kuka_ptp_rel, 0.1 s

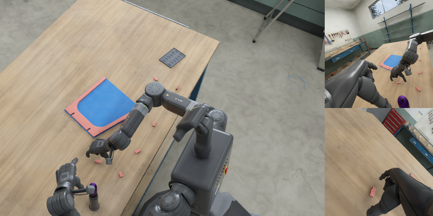R joints 90 11 -91 101 44 -82 80, 498 73 34, -1 0 -100, 98 21 -1, 61, tips 15 -7 124, 15 94 125, 6 44 74, -10 40 66, -21 39 60. L joints 63 64 -12 102 115 -85 -5, 448 281 293, -5 -46 -88, -67 67 -32, 72, tips 15 12 123, 15 -105 124, 6 -43 75, -9 -40 66, -21 -39 60. Torso joints 180. Base. Camera 25 781 1631, 17 -57 -80, -89 -43 12

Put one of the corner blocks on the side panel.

R: PTP_REL {A1 -0.24, A2 -0.12, A3 -0.15, A4 -0.13, A5 -0.28, A6 0.11, A7 0.10}
R: GRIP(46.5)
R: SET_thumb({thumb_x 0.0, thumb_y 3.4, thumb_z -0.2})
R: SET_index({index_x 0.0, index_y -5.1, index_z -6.9})
L: PTP_REL {A1 0.05, A2 -0.02, A3 -0.02, A4 -0.02, A5 -0.01, A6 -0.02, A7 0.02}
L: GRIP(71.9)
